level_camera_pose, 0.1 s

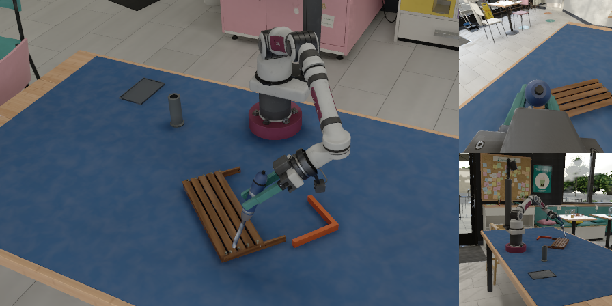R -11 952 1043, -84 54 -11, -7 10 99, 30. Camera 1130, -3 61 79, 100 6 0
R497738511416554489493510599030

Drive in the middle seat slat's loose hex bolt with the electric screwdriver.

R494736510425565488490507599001
